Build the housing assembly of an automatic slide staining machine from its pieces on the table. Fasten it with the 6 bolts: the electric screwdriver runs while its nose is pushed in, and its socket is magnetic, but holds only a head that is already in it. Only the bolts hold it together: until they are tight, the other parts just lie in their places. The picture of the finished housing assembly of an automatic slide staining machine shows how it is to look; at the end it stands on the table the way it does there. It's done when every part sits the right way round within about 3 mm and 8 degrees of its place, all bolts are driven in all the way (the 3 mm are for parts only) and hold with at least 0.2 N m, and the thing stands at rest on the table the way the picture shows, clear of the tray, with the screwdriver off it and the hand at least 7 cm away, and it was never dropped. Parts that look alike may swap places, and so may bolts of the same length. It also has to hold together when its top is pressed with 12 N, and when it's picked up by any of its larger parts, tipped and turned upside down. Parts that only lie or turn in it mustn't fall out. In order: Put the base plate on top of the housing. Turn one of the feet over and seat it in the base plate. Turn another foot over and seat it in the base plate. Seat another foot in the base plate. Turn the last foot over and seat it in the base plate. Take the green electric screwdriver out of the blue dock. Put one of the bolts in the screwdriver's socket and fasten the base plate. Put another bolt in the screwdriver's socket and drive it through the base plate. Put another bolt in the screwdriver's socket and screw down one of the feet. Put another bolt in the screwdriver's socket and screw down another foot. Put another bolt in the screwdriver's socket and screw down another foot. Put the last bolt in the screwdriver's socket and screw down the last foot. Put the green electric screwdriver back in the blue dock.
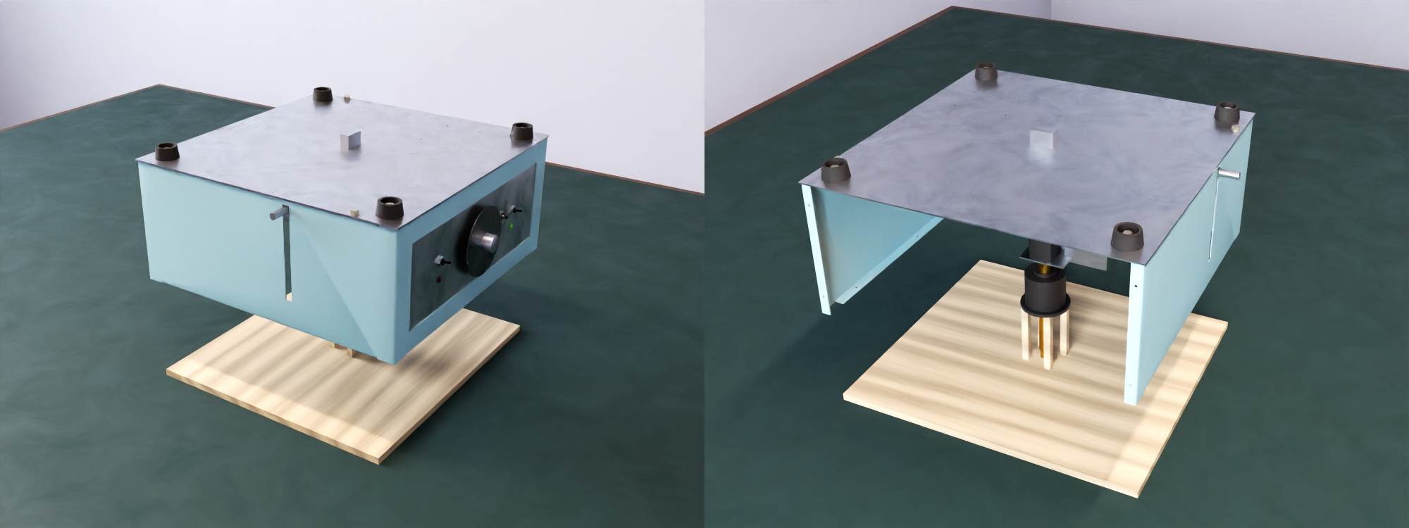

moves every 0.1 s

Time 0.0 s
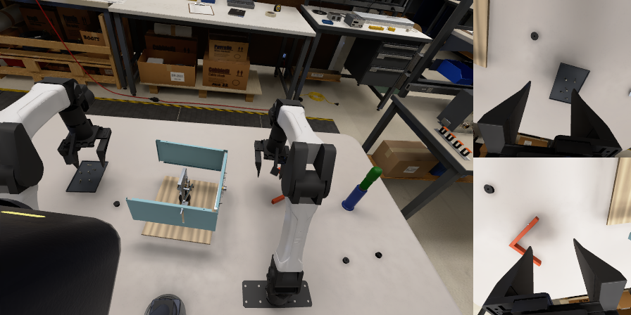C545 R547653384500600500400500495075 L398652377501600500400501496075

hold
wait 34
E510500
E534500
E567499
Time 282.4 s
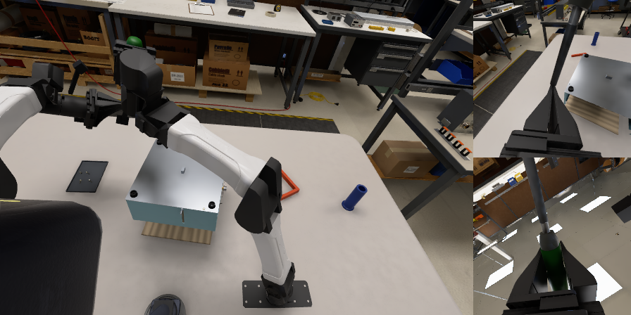C545 R442565397472478593408477467029 L433605399581541542529534410001

hold
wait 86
R502479496 L498504502
R501483497504498506500 L499502502500499501500
R501485498503498506500 L500500501500499500514
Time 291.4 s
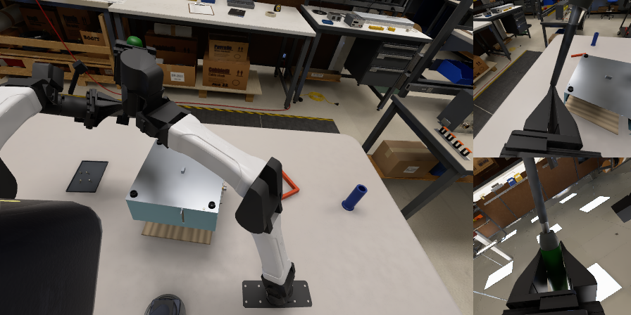C545 R441566397471479593409477466029 L433605399582541541528534410001

R500485497503498506500 L500500501500499500513
hold
hold
R501485497 L499501501
R502485497 L497503501
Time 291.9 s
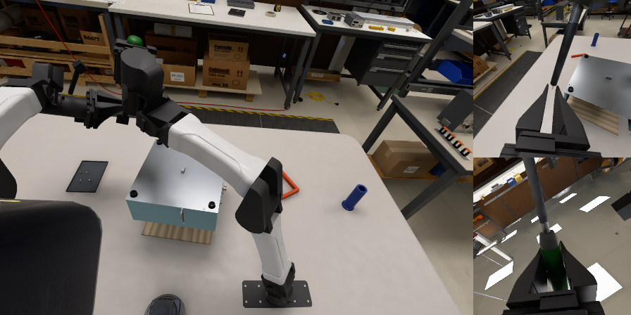C545 R442565397471478593409477466029 L433605399582540542529534410014

R502484497 L496506501501500501500
R503482497503498504500 L495509501503502501500
R505481498502498502500 L497513503507504500500
R505483499501496499500 L504516508514508501500
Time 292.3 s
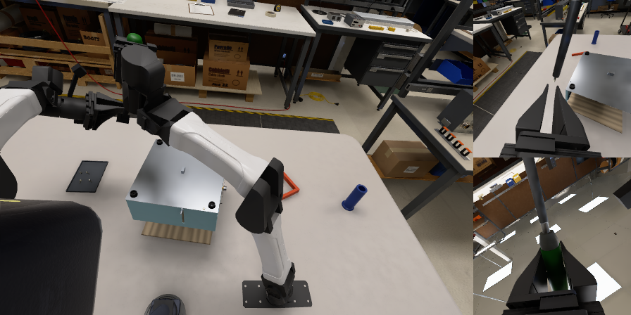C545 R442564397470479593409478465029 L431608400582539541527537411014

R504488502500494496500 L514518514521510502500
R502495506499492492500 L523519519527510504500
R502501508499491490500 L532520522530510505500
R502506509498490489500 L539521523531509505500
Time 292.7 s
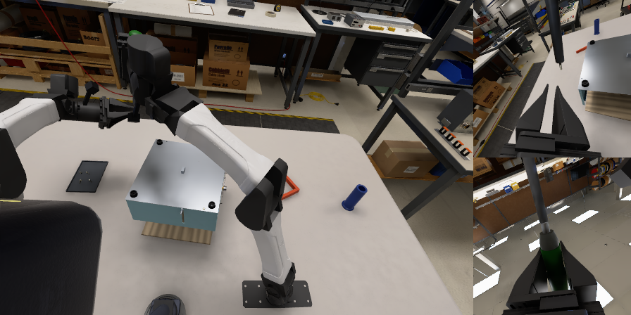C545 R443565399459488590410489458029 L439615406585531542513565425014

R502510509497489490500 L543523522531507505500
R502513509496488490500 L544524520532504504500
R504515508496487490500 L541524517531502503500
R505518508495487491500 L538525515529500502500
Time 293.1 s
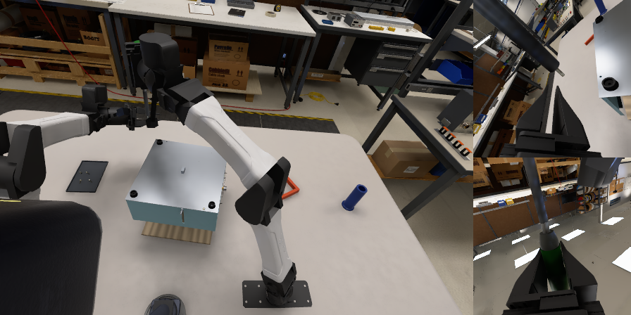C545 R444574402445504583417502445029 L454624415586520547503590456014

R506520507495488492500 L531524512524498501500
R507520506495488494500 L521519508518498500500
R507518505497490496500 L512512504512498500500
R505513504499493499500
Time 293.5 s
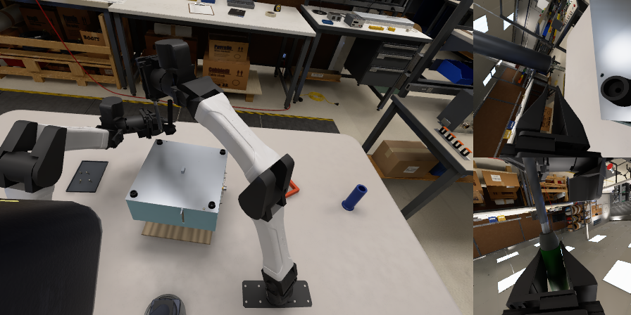C545 R446585404435519574426506434029 L462631419585510552502598478014

R503507504501496501500
R500499503
R498493502
R498489502
